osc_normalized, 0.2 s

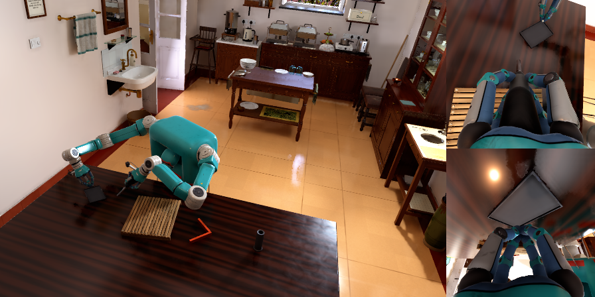R 539 -222 829, -24 45 -86, -92 18 35, 0, tips 0 -7 124, 7 0 124, 0 5 124, -4 0 124. L 446 66 954, 32 -56 -77, -14 -83 54, 22, tips 0 18 122, 20 0 122, 0 -17 122, -14 0 122. Base. Camera 1261 1415 2069, -66 -57 -49, -69 72 8

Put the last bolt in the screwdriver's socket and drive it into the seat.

[0.000, 0.000, 0.000, 0.000, 0.000, 0.000, 1.00, 0.000, 0.000, 0.000, 0.000, 0.000, 0.000, 0.000, 0.000, 0.000, 0.000, 0.000, 0.000, 0.032, -0.279, 0.026, 0.051, -0.178, -0.242, 0.89, 0.000, 0.000, 0.000, 0.000, 0.000, 0.000, 0.000, 0.006, -0.006, 0.000, 0.000, 0.000, 0.000, 0.000, 0.000]
